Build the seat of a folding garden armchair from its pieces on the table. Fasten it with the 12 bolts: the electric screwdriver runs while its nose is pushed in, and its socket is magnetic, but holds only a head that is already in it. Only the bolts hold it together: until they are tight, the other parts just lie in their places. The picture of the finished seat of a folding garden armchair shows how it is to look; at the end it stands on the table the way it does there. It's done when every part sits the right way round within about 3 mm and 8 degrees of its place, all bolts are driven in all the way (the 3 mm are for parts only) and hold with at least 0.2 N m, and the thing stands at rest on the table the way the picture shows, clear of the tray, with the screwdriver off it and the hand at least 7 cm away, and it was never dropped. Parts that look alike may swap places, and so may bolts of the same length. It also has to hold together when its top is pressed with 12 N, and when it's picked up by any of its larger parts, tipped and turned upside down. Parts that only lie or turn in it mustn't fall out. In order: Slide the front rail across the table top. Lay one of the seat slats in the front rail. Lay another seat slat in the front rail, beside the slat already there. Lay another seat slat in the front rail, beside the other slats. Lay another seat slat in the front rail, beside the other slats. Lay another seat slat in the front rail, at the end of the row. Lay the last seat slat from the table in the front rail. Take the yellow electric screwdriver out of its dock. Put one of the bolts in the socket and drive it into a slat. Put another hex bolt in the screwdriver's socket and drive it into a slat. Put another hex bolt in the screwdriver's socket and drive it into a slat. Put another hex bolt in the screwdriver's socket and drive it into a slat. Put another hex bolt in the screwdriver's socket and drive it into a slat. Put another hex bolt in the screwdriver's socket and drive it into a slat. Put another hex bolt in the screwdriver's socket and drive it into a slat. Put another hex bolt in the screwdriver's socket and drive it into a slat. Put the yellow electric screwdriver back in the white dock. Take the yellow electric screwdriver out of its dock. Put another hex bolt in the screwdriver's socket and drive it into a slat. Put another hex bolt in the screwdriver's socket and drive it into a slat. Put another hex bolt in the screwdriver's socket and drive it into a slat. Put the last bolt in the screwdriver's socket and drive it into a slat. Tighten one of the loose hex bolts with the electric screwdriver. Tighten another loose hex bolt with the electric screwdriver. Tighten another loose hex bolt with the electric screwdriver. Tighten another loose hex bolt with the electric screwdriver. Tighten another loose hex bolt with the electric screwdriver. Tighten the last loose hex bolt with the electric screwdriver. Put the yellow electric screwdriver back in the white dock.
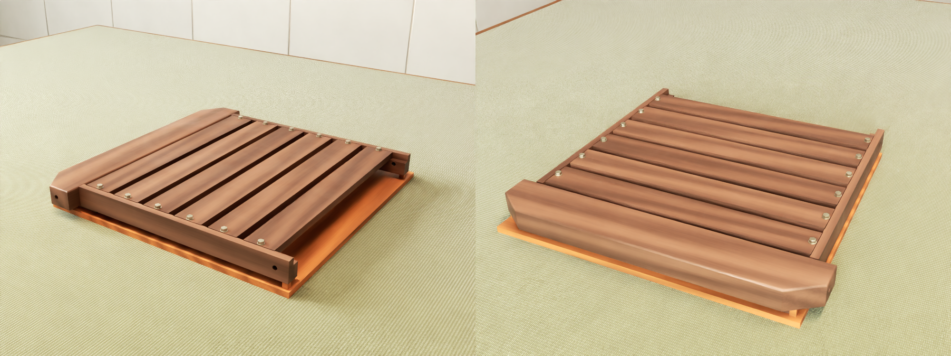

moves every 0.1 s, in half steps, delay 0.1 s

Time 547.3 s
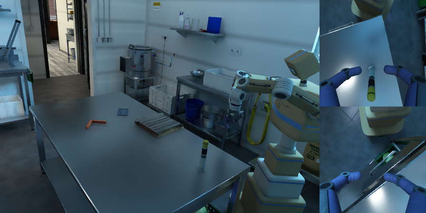C522 R645696650499600501482501402044t500469630i500530631e668604692 L620659571500600500537500407043t500530630i500470630e668579544

B489560423
B489564419
B489566417
B488568414
B489566416
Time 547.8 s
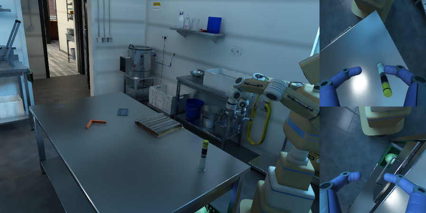C522 R662696643500600501454501411044t500469630i500530631e696604677 L615659575500600500509500400043t500530630i500470630e654579536

B489566416
B489563420
B489561422
B490556428
B490554432
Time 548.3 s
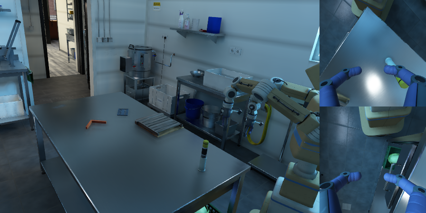C522 R675696633500600501432501426044t500469630i500530631e719604654 L612659579500600500482500402043t500530630i500470630e637579532

B491547440
B492542446
B493536454
B494529463
B495522472
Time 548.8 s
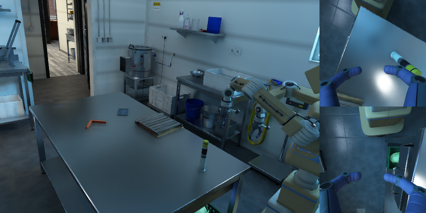C522 R684696621500600501417501444044t500469630i500530631e731604634 L610659584500600500460500408043t500530630i500470630e625579532

B496515482
B498508491
hold
hold
hold
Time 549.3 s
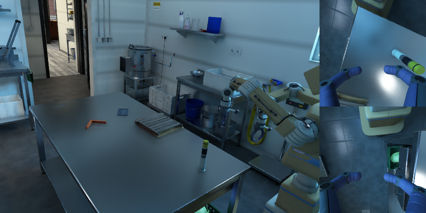C522 R686696617501600501413501450044t500469630i500530631e733604627 L610659585500600500454500411043t500530630i500470630e621579532

hold
hold
hold
hold
hold
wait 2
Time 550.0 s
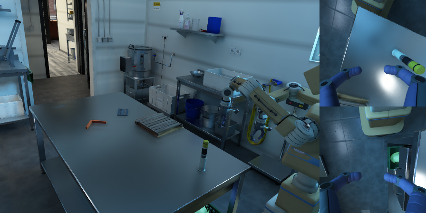C522 R686696617500600501413501450044t500469630i500530631e733604628 L610659585500600500454500411043t500530630i500470630e621579532

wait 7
L501498494t500502500i500498500
L490498485500506500500
L477498472500512500500
L461498454500518500500
L447498439500524500500
L439496430500528500500
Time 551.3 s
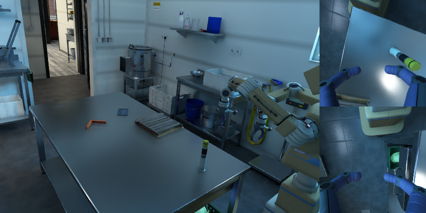C522 R686696617500600501413501450044t500469630i500530631e733604628 L605659580500600500447500415047t500532630i500469630e617578527

L438496428500528500500
L437496427500528500500
L440498432500528500500
L452512443498524501500
L465530456498518501500
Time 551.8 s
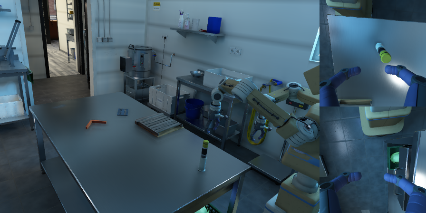C522 R686696617500600501413501450044t500469630i500530631e733604628 L588659563501600501427501431047t500532630i500468630e606576511

L482536476
L492532491
L501518497
hold
hold
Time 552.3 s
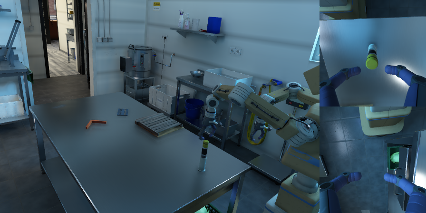C522 R686696617501600501413501450044t500469630i500530631e733604628 L582666557501600500422500438047t500532630i500468630e602579508

L504496500500502500500
hold
hold
hold
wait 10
L503504501
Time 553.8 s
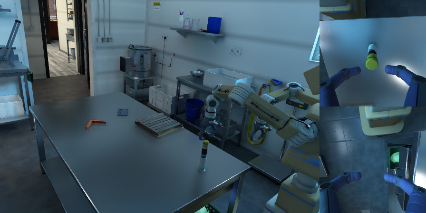C522 R686696617501600501413501450044t500469630i500530631e733604628 L582667557500600500421500438047t500532630i500468630e602579508

L504520502e490528511
L504536502
L502546496
L502548496
L503550498e489546509
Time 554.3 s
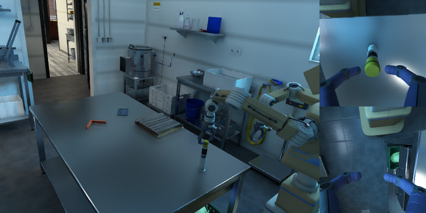C522 R686696617501600501413501450044t500469630i500530631e733604628 L582674557501600500421500438047t500532630i500468630e600585509

L503552501
L503552501
L503546501501500502500
L504534500
L503524498e497528507
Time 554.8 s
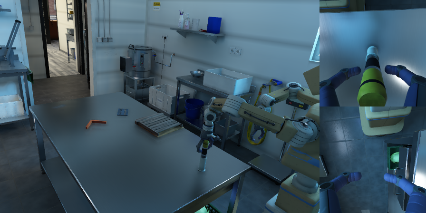C522 R686696617500600501413501450044t500469630i500530631e733604628 L582689557500600500421500438047t500532630i500468630e598595510

L504516500
L503510498
hold
L503498498
hold
hold
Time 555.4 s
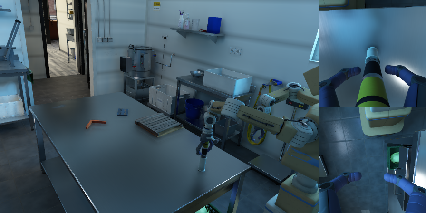C522 R686696617501600501413501450044t500469630i500530631e733604628 L582693557500600500422500438047t500532630i500468630e597599510

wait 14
Lt500496500i500505500
hold
hold
Lt500494500i500505500
Li500505500
Li500505500
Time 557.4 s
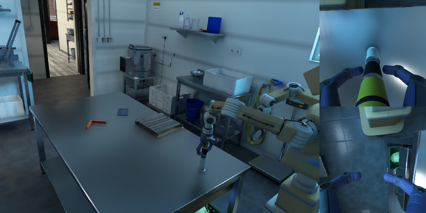C522 R686696617501600501413501450044t500469630i500530631e733604628 L582693557500600500422500438035t500526630i500474630e597599510

Lt500497500i500505500
Li500505500
Lt500502500i500501500
Lt500495496i500512494
Lt500486492i500522487
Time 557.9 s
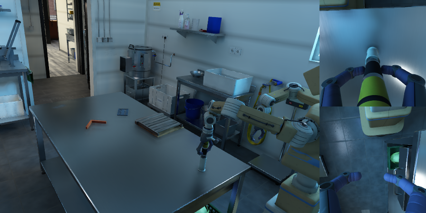C522 R686696617501600501413501450044t500469630i500530631e733604628 L582692557500600500422500438029t500524630i500478631e597599510

Lt500480488i500529480
Li500527482
Lt500480489i500529481
Li500530481
hold
Li500530480
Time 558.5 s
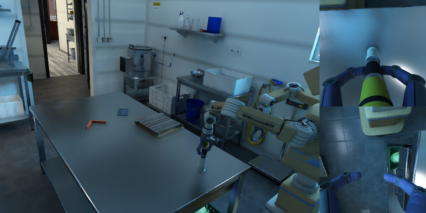C522 R686696617501600501413501450044t500469630i500530631e733604628 L582693557500600500422500438025t500522629i500480630e597599510

hold
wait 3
L503482498
L503462498i500530479
L504442500
L503432501
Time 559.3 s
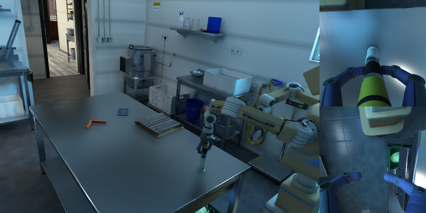C522 R686696617501600501413501450044t500469630i500530631e733604628 L582690557500600500422500438025t500522630i500480630e597597509

L504422500
L503414498
L503414498
L503416498e524450511
L504428500
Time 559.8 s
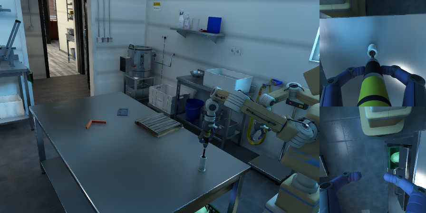C522 R686696617501600501413501450044t500469630i500530631e733604628 L582670557500600500421500438025t500522630i500480630e599587507

L504448500
L504470500e513482513
hold
hold
L505496497
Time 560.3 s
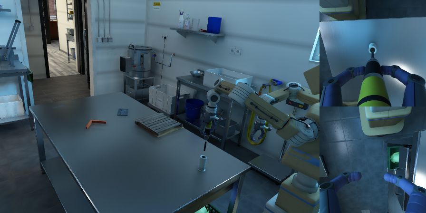C522 R686696617501600501413501450044t500469630i500530631e733604628 L582659558500600500421500438025t500522630i500480630e603578508

hold
hold
hold
hold
hold
Li500530478
hold
hold
hold
hold
hold
Lt500481489
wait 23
Li500531477
hold
hold
hold
hold
hold
Lt500481490
hold
hold
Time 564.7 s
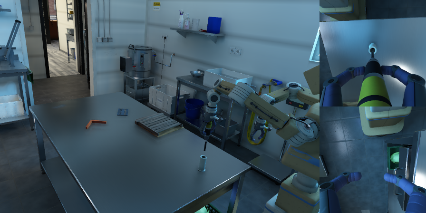C522 R686696617501600501413501450044t500469630i500530631e733604628 L582659557500600500422500438025t500522630i500480630e602579507

hold
hold
Li500530477
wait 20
L509496504
L526494514
L547494529
L567494542e527490539
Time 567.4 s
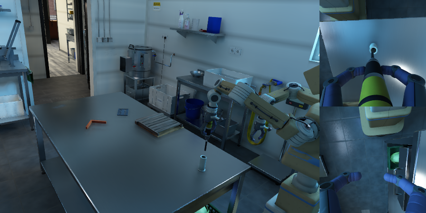C522 R686696617501600501413501450044t500469630i500530631e733604628 L584659559500600500421500438025t500522630i500480630e603578508

L583496552
L589496555
L589496557
L588494556e546500561
L589494555
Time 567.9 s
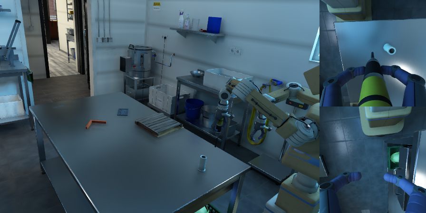C522 R686696617501600501413501450044t500469630i500530631e733604628 L602659570500600500422500438025t500522630i500480630e610577519

L584494551e553500554
L573498544e553498547
L553498531
L532496517
hold
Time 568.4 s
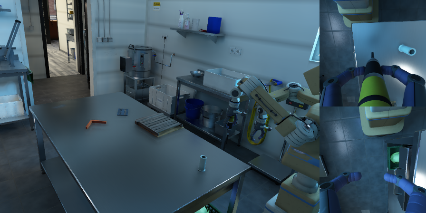C522 R686696617500600501413501450044t500469630i500530631e733604628 L623659585500600500422499438025t500522630i500480630e623576531

hold
L501498497
hold
hold
hold
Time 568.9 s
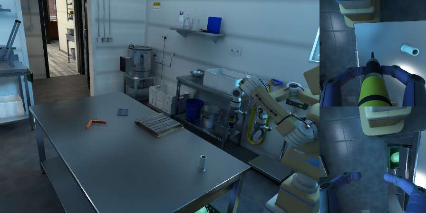C522 R686696617500600501413501450044t500469630i500530631e733604628 L625659586500600500422500438025t500522630i500480630e624577532

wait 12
B500499501
B501495506
B503490514
B504484523
B506478532
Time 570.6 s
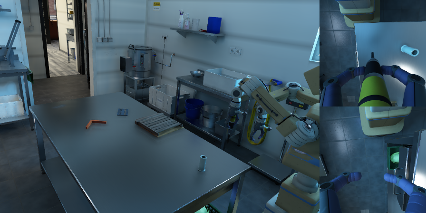C522 R686696618501600501414501448044t500469630i500530631e732604629 L625659585500600500423500437025t500522630i500480630e625577531

B508472539
B510467546
B511462554
B512458560
B514454565
